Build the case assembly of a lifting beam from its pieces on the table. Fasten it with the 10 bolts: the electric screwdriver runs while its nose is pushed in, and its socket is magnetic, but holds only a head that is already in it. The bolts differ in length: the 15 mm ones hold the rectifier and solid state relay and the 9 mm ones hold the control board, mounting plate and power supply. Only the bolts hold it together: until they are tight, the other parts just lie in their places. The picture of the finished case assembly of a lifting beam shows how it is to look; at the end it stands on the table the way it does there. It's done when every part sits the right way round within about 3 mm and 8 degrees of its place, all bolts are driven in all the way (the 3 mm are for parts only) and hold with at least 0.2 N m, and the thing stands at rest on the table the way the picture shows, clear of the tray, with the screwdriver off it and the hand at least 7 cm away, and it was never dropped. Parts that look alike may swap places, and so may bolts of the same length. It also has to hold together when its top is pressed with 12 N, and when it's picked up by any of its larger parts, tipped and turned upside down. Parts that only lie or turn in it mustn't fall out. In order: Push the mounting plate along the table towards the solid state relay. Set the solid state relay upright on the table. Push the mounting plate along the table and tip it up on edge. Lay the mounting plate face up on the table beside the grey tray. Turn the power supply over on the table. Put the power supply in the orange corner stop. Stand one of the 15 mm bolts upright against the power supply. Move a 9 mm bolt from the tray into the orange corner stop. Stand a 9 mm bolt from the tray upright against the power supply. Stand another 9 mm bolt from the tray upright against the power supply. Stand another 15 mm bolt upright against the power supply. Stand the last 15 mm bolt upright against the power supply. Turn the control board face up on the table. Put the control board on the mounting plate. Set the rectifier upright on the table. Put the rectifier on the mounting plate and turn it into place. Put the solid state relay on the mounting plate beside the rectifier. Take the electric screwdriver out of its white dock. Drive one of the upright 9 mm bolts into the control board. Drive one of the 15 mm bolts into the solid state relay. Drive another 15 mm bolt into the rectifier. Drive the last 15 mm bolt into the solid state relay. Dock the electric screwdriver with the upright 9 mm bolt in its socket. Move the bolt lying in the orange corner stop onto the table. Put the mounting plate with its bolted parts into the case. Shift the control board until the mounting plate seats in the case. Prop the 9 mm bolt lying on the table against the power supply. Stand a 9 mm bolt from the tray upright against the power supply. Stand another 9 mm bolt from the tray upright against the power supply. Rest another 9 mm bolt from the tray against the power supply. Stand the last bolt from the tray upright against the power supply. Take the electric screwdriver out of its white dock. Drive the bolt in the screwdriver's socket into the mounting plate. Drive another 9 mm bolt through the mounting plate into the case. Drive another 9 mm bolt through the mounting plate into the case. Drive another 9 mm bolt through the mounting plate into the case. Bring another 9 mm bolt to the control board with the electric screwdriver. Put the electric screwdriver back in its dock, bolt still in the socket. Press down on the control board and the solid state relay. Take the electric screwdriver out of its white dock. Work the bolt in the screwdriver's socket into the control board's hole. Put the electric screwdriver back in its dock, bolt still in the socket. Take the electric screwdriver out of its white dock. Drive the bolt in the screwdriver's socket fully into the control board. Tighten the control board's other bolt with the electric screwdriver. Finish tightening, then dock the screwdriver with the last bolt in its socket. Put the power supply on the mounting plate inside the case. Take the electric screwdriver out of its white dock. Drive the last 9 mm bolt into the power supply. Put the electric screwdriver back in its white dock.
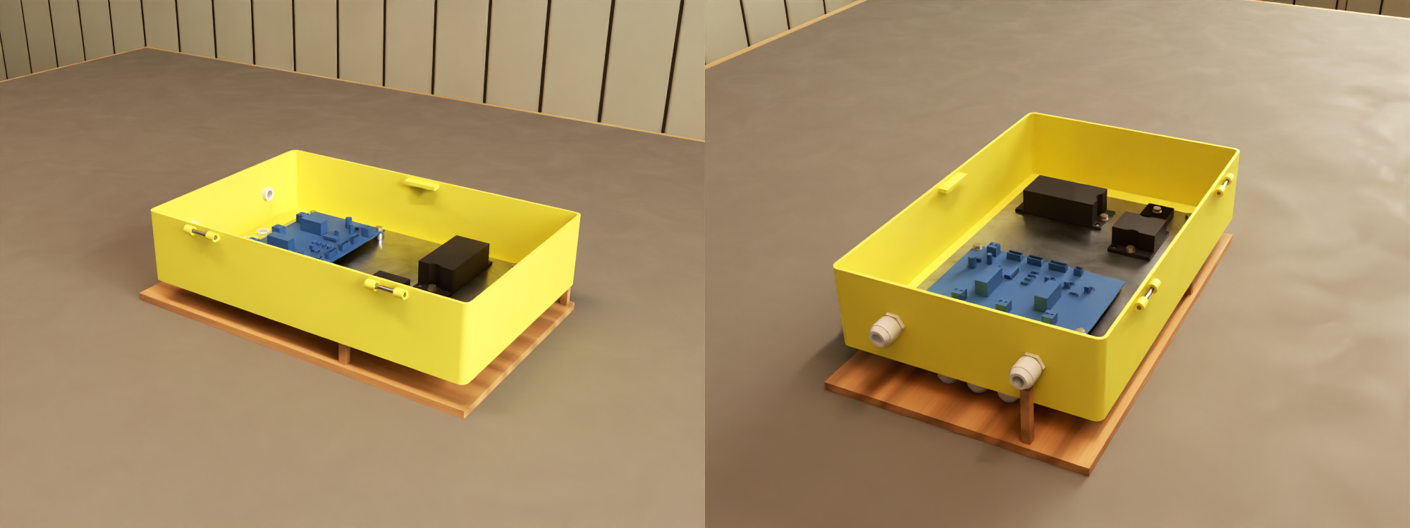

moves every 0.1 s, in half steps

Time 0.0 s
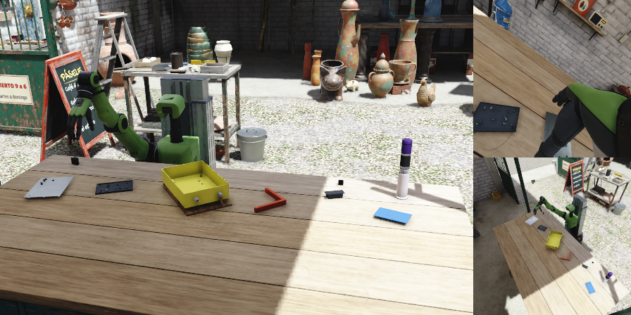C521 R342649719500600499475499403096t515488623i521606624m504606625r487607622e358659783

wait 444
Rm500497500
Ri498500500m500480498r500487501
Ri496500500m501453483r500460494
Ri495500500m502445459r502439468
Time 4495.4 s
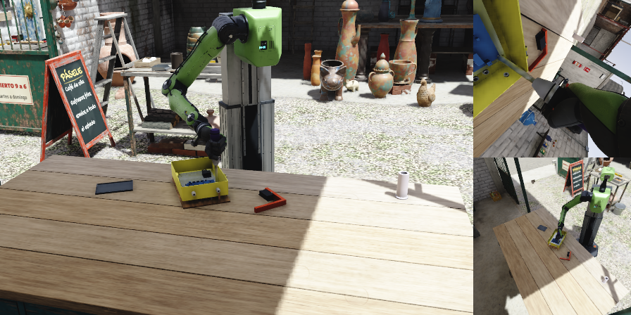C521 R473655664482515403597519485000t537565603i520535572m505534571r491530567e428620777

hold
hold
Rm500507483
Rt497510493
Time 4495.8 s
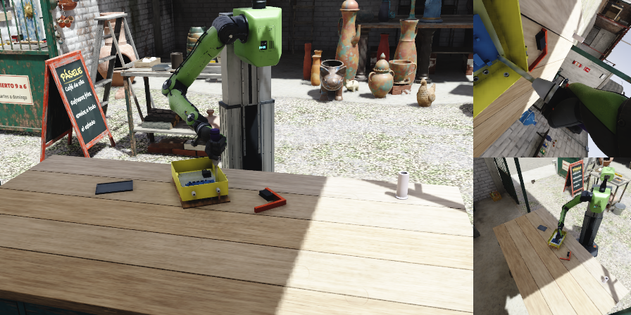C521 R473655664482515403597519485000t537565603i520535572m505534571r491530567e428620777

hold
hold
hold
hold
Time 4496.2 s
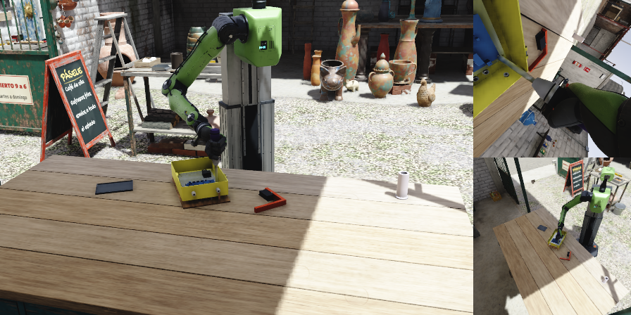C521 R473655664482515403597519485000t536565602i520535572m505534571r491530567e428620777

hold
hold
hold
hold
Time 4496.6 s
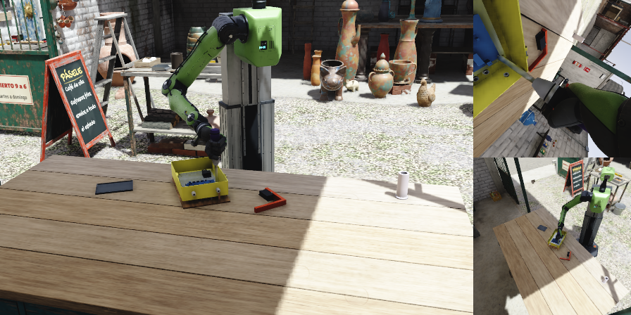C521 R473655664482515403597519485000t536565602i520535572m505534571r491530567e428620777

Rm501507483
hold
hold
hold
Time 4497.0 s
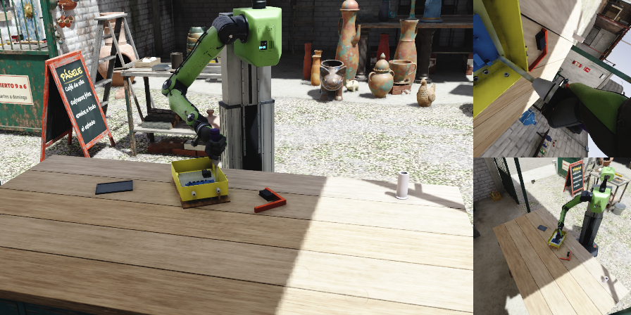C521 R473655664482515403597519485000t536565602i520535572m506534571r491530567e428620777

R499498503
hold
Rm500507483
hold
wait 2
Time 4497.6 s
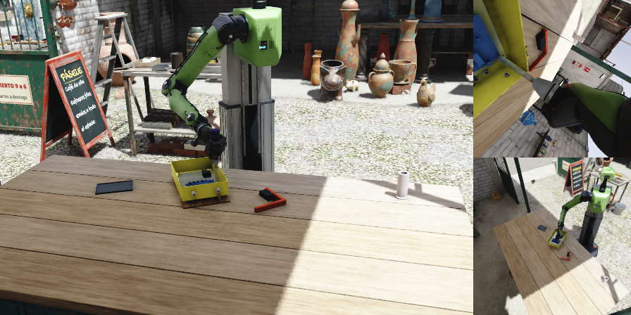C521 R473655664482515403597519485000t536565602i520535572m506534571r491530567e428620777

Ri501510481
hold
Rr499512481
hold
Ri502510481
Rt498509494m500507483
hold
hold
hold
hold
hold
hold
hold
hold
Rm499507483
hold
hold
hold
hold
hold
hold
Rm500507483
hold
hold
Rt497509495
hold
hold
Rt497509494
Rr499512482
hold
Rm501508483
hold
hold
hold
hold
hold
Rm500507483
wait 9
Rm499508483
hold
hold
hold
hold
hold
Rm500507483r498512481
hold
hold
hold
hold
hold
hold
hold
Rr499512482
Rm501508483
hold
hold
hold
hold
R498498501
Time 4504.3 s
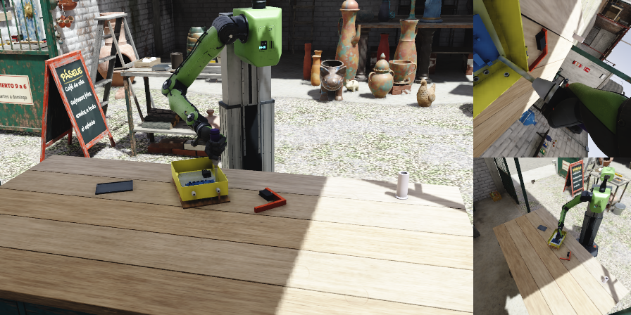C521 R473655664482515403597519485000t537565602i520535572m506534571r491530567e428620777

hold
R498500501
Rm500507483
R501498502502500499500
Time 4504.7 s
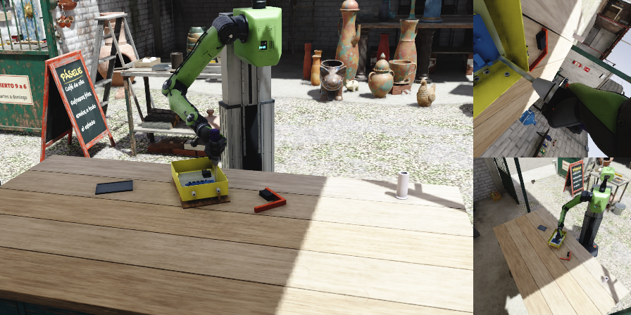C521 R473656663482515403597519485000t537565602i520535572m506534571r491530567e429621777

hold
hold
hold
hold
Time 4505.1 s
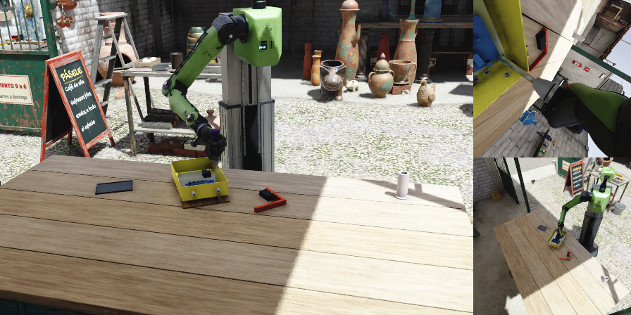C521 R473656663482515403597519485000t537565602i520535572m506534571r491530567e429621777

hold
hold
hold
hold
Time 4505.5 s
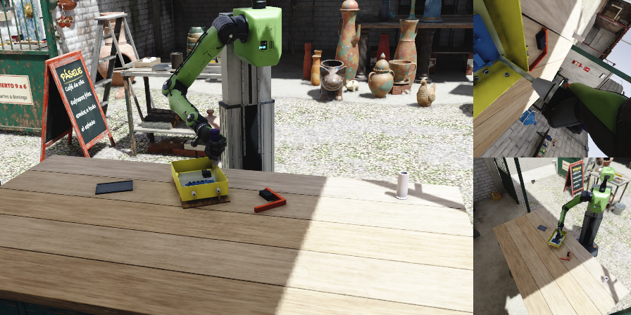C521 R473656663482515403597519485000t537565602i520535572m506534571r491530567e429621777

Ri502510480m499508483r499512482
hold
hold
hold
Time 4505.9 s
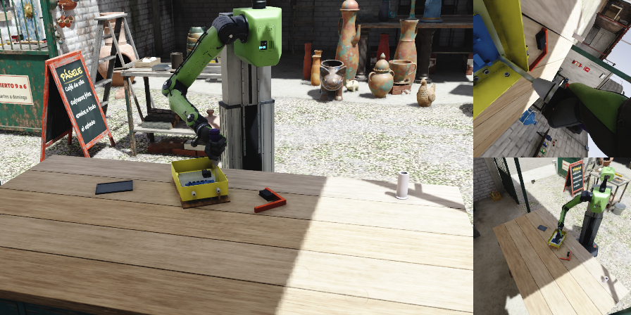C521 R473656663482515403597519485000t537565602i520535572m505534571r491530567e429621777

hold
R499498503
Rm500507483
hold
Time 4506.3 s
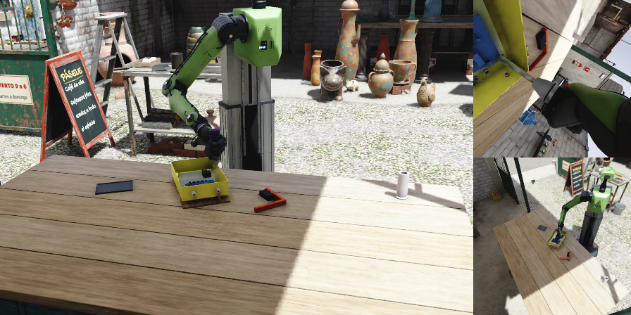C521 R473656663482515403597519485000t537565602i520535572m505534571r491530567e429621777

hold
hold
hold
hold
Rt497509494
hold
Rm501508483
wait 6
Rm500508483
hold
hold
hold
hold
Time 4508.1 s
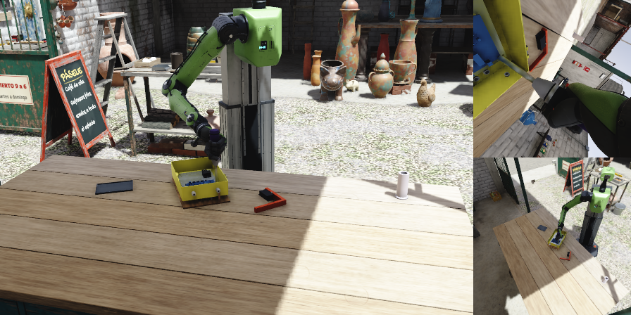C521 R473656663482515403597519485000t536565602i520535572m506534571r491530567e429621777

Ri502510481
R500500500
R500502500
R499502498500502500500
R498504496
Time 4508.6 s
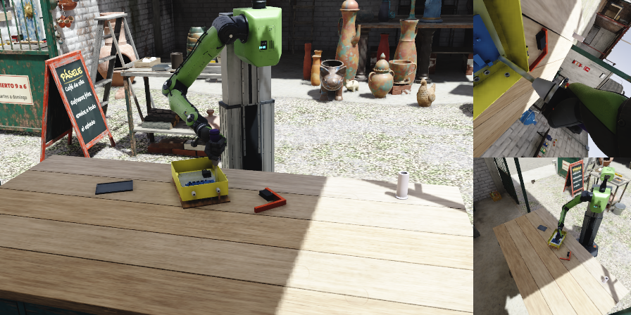C521 R473656663482515403597519484000t536565602i520535572m506534571r491530567e429621777

R498506496m499507483
R498508496500502500500
hold
hold
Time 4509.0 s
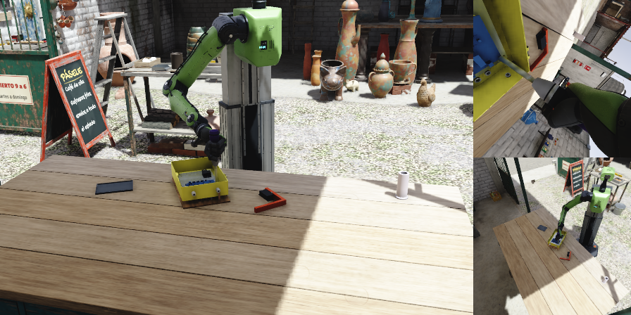C521 R472656663481516403597518484000t536565602i520535572m505534571r491530567e429621777

hold
hold
Rm500508483
hold
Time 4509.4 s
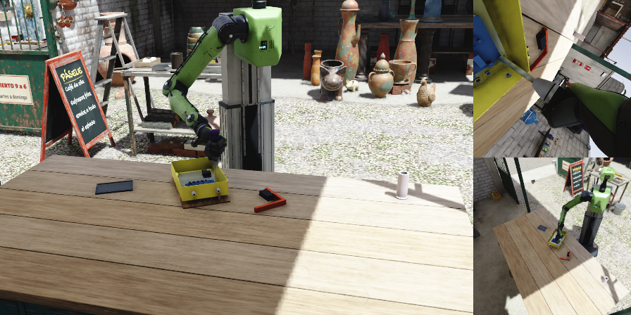C521 R472656663481516403597518484000t536565602i520535572m505534571r491530567e429621777

hold
hold
hold
hold
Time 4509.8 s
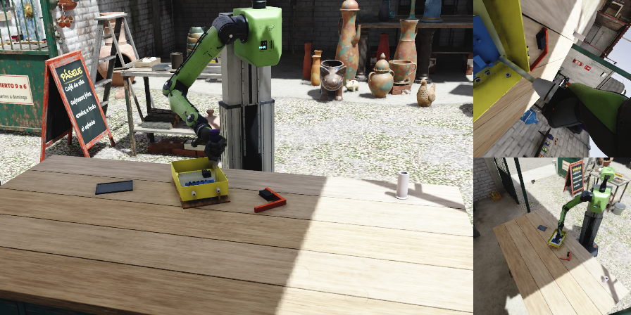C521 R472656663481516403597518484000t536565602i520535572m505534571r491530567e429621777

Rm501508483
hold
hold
R502500499499498503500
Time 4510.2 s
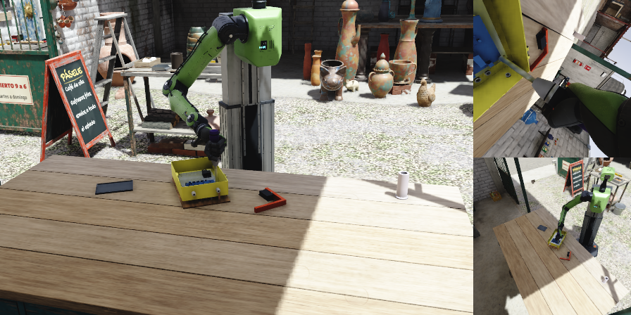C521 R472656663481516403597518484000t536565602i520535572m506534571r491530567e429621777

R503498501
R501498502500498500500
R501498502500498500500
hold
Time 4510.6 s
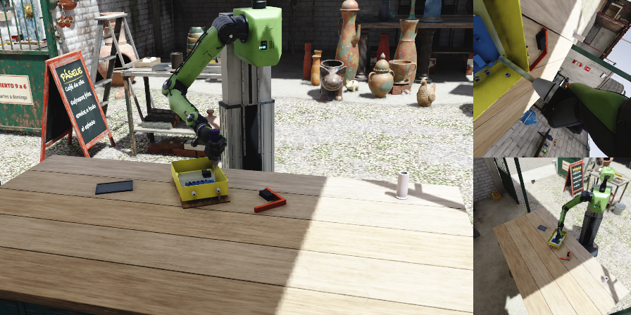C521 R472656663482516403597519485000t536565602i520535572m506534571r491530567e429621777

Rm500508483
hold
Rr499512481
hold
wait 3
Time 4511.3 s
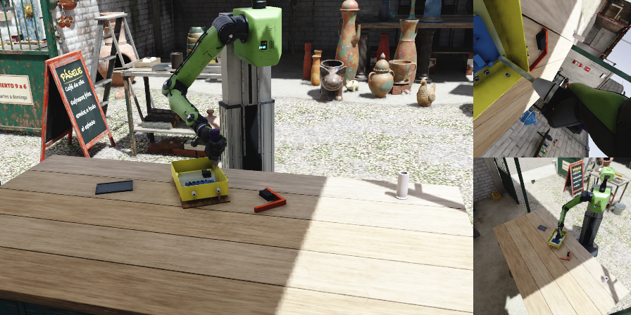C521 R473656663482515403597519485000t536565602i520535572m506534571r491530567e429621777

hold
hold
hold
Rm499508483
hold
hold
hold
hold
hold
Rt498509495m500508483
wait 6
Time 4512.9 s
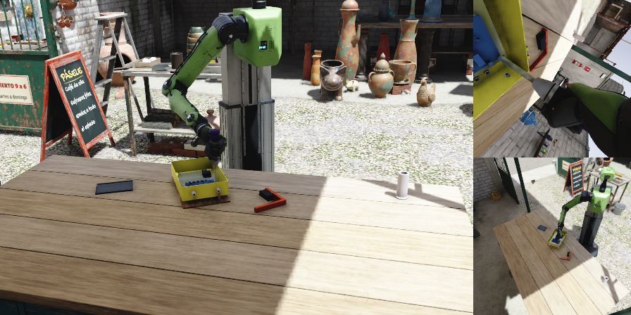C521 R473656663482515403597519485000t537565603i520535572m505534571r491530567e429621777

hold
hold
hold
hold
Rt497509493m501508483
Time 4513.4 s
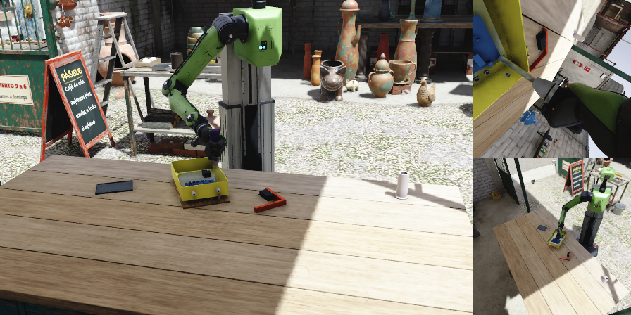C521 R473656663482515403597519485000t537565603i520535572m505534571r491530567e429621777

Rr499512482
hold
hold
hold
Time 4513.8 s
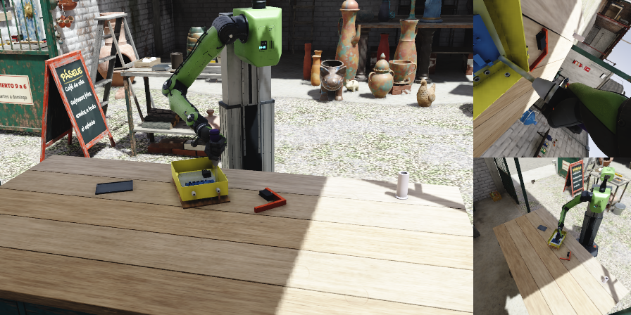C521 R473656663482515403597519485000t537566601i520535572m506534571r491530567e429621777

hold
Rt497508495m500508483
hold
hold
Rt497508496
hold
Ri502510480
hold
hold
Rm499508483
hold
hold
hold
hold
Rt497509494
hold
Rm500508483
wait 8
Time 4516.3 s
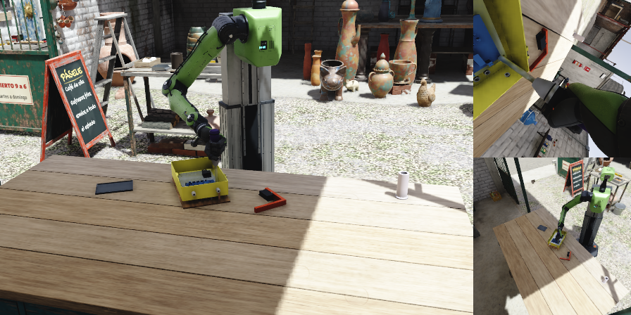C521 R473656663482515403597519485000t537565602i520535572m506534571r491530567e429621777

hold
hold
Rm501508483
hold
hold
hold
hold
Rm500508483
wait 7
Rr498512482
Rt498508495m499508483
Ri501510481
hold
hold
hold
hold
Rt497508495i502510481m500508483
Rr499512482
hold
hold
hold
R500500500
R499502498m501508483
R499506498500502500500e507506501
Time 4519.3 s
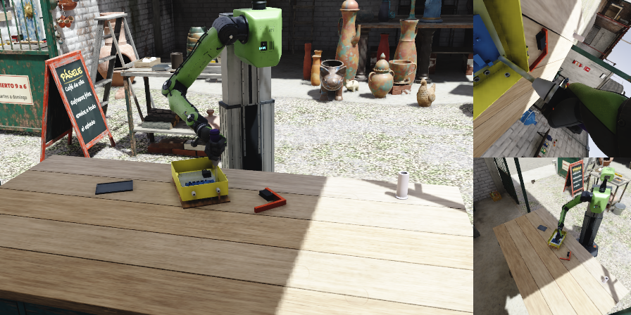C521 R473656663482515403597519485000t537565602i519535572m506534571r491530567e428621777

R496510497
R498508496500502500500
R498510496
Rr499512482
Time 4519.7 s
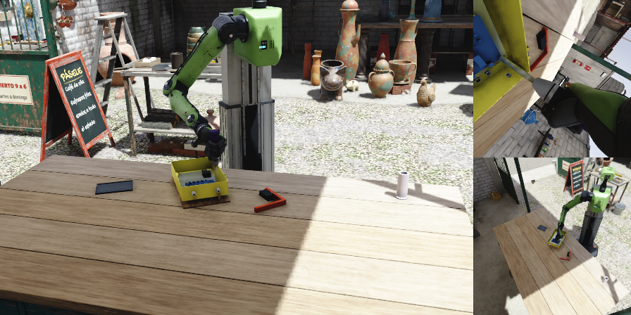C521 R472657663480516403597518483000t537565602i519535572m506534571r491530567e430621777

hold
R500508496m500508483
hold
hold
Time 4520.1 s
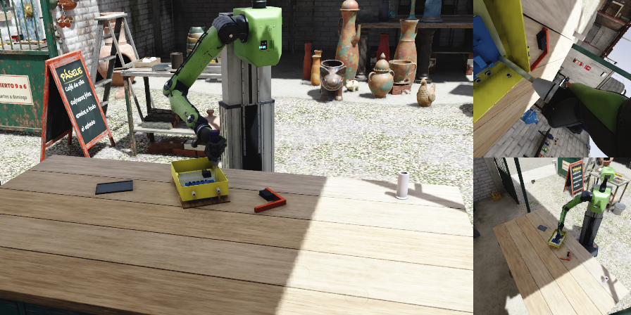C521 R472657663480516403597518483000t537565602i519535572m506534571r491530567e430621777

hold
hold
hold
hold
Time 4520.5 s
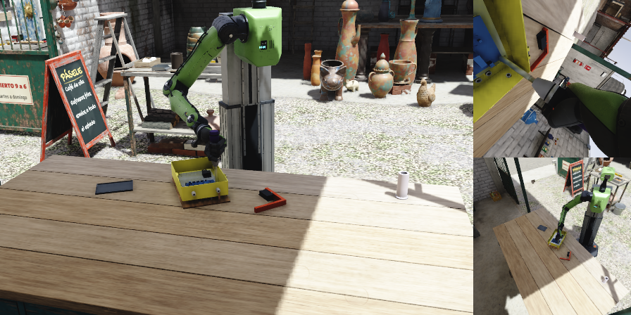C521 R472657663480516403597518483000t537565602i519535572m506534571r491530567e430621777

hold
hold
hold
R500508496r500512482
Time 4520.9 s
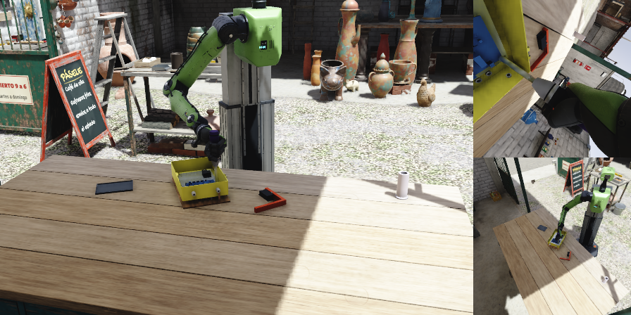C521 R472657663480516403597518483000t537565602i519535572m506534571r491530567e430621777

hold
hold
R500506496
R500504496
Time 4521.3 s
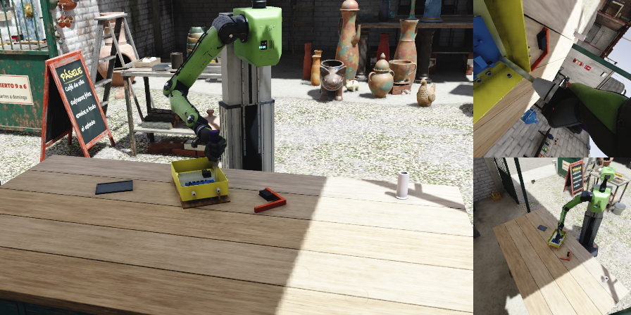C521 R472657663480516403597518483000t537565602i519535572m506534571r492530567e430622777

R501500497
R502498499i503510481
R503498501498498501500r499512482
R504498503
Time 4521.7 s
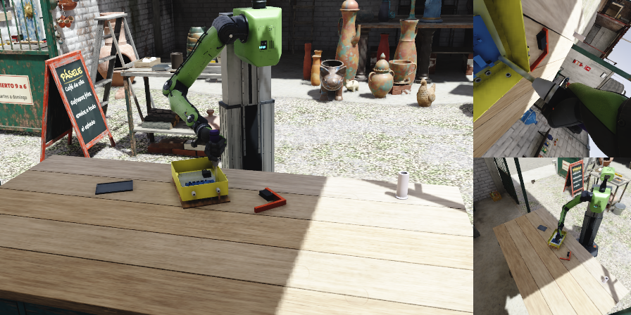C521 R472657663481515403597519484000t537565602i520535572m506534571r492530567e429621777

R501498502500498500500
Rm499508483
Ri502510481
hold
Rr498512482
